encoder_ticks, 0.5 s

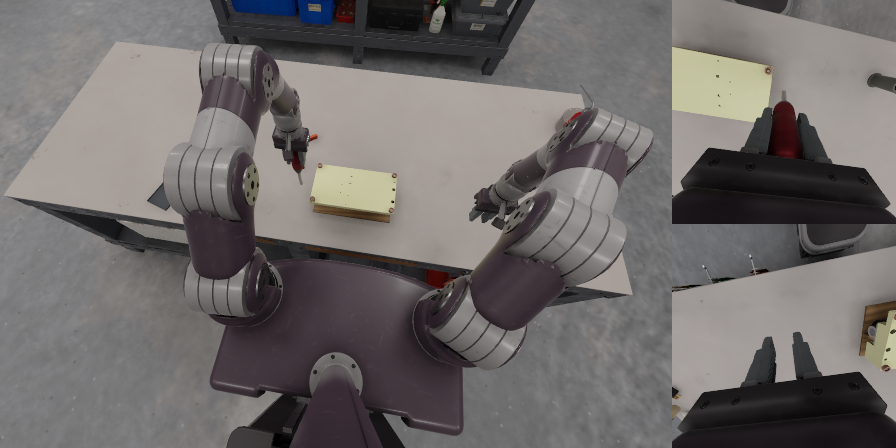R joints 27 43 36 79 0 23 -27, 426 -370 215, -1 1 -100, 0 100 1, 27. L joints 4 39 31 75 0 35 -4, 505 218 273, -1 0 -100, 0 100 0, 34. Torso joints 897. Base. Camera 2 8 988, 39 6 -92, 16 -99 0
2352,2533,2452,2947,2053,2307,1738,27,2092,2497,2405,2898,2046,2441,2003,34,897,0,0,2048

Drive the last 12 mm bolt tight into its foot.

2352,2533,2452,2946,2053,2307,1738,27,2028,2437,2447,2974,2056,2385,2058,24,897,0,0,2048
